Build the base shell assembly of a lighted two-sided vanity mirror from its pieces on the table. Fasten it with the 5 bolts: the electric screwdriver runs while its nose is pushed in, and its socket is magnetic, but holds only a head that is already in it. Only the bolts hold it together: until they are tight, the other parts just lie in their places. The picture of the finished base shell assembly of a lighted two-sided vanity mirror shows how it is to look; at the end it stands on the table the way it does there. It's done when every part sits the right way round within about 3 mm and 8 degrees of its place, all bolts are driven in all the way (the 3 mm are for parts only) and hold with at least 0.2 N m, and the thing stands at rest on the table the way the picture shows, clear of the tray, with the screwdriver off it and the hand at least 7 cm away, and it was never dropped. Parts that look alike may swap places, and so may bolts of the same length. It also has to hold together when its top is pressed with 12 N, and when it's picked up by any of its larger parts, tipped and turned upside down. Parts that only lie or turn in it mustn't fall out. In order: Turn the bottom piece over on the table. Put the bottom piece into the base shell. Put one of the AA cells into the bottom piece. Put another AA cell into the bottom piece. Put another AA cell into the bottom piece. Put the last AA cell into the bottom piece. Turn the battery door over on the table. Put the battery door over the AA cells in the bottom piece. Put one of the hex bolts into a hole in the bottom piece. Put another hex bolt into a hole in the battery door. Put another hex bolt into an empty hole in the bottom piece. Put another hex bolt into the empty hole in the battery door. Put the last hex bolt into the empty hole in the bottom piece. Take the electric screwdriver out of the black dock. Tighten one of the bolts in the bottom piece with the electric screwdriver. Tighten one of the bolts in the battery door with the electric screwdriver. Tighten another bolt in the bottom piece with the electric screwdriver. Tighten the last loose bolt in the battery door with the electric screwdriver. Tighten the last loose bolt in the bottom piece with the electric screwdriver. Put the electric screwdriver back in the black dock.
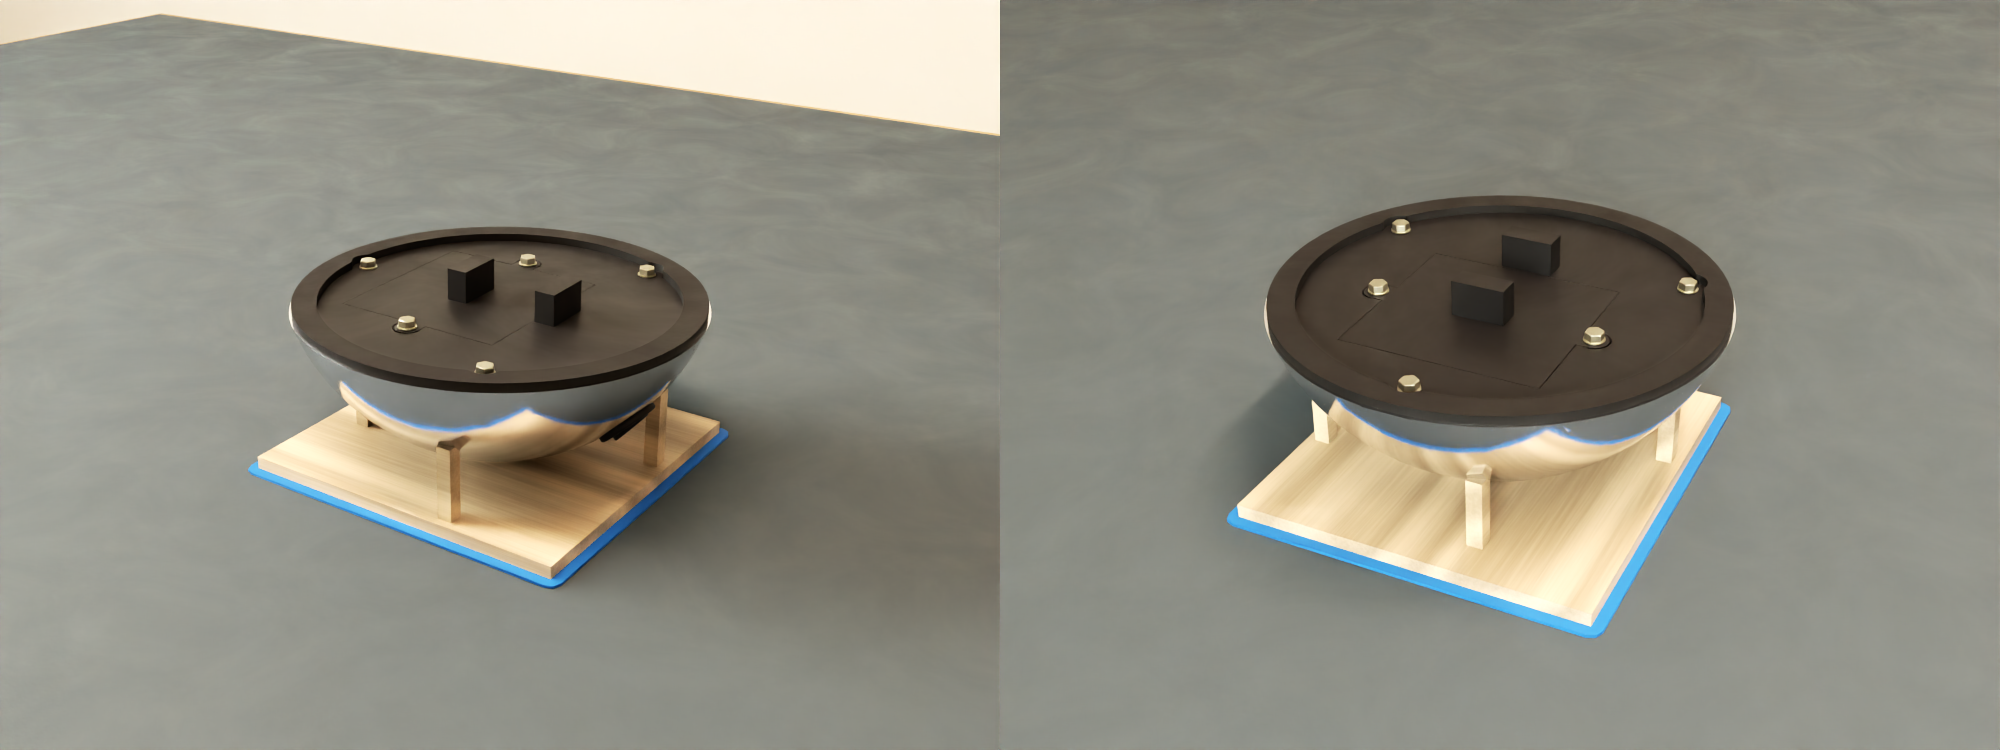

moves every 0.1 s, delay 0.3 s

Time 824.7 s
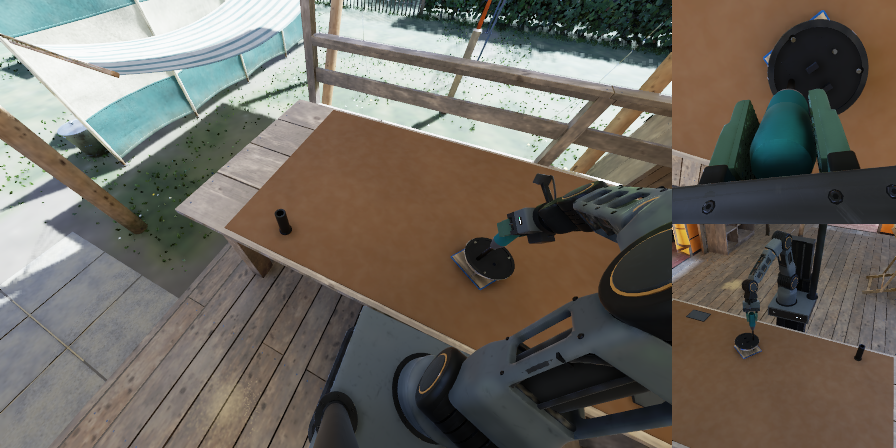C556 R616628331498594535600501502037e568539259 E525556

hold
hold
hold
hold
hold
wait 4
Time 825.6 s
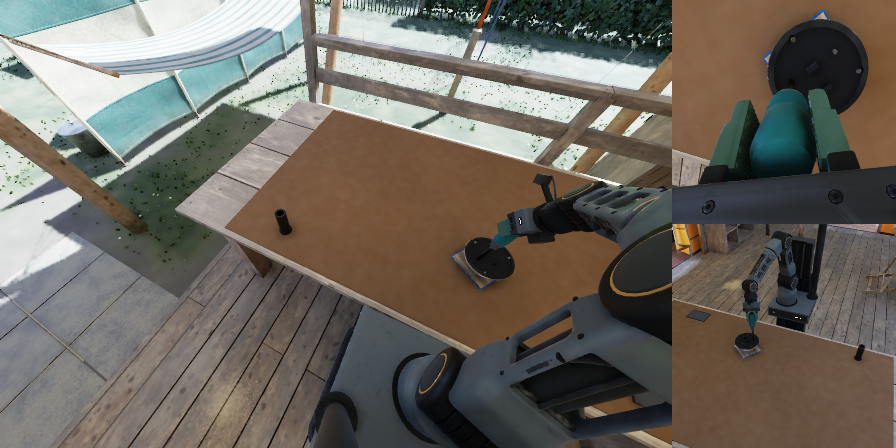C556 R616628331498594535600501502037e568539259 E525556

hold
hold
hold
hold
hold
hold
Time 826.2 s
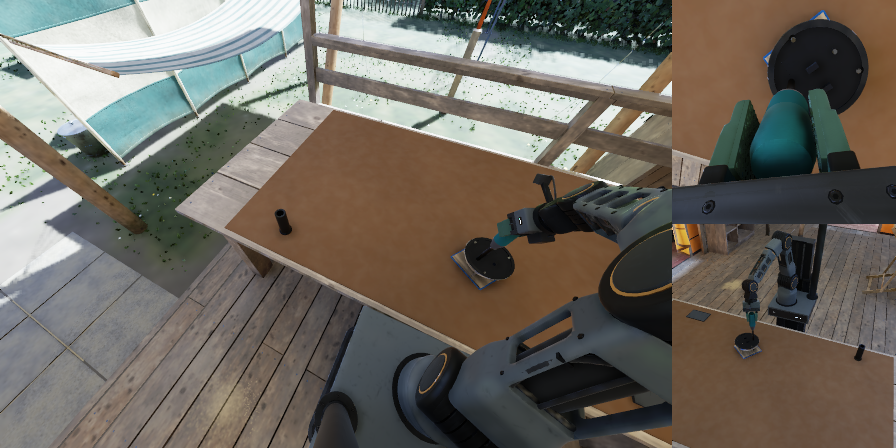C556 R616628331498594535600501502037e568539259 E525556

hold
hold
hold
hold
hold
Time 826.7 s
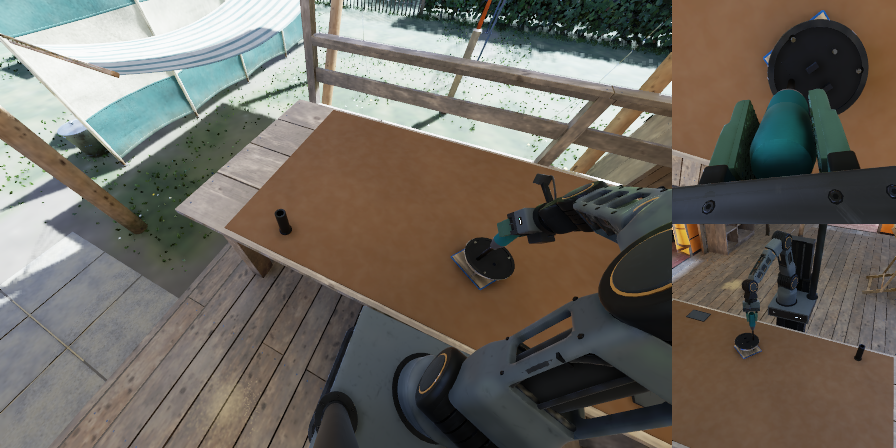C556 R616628331498594535600501502037e568539259 E525556

hold
hold
hold
hold
hold
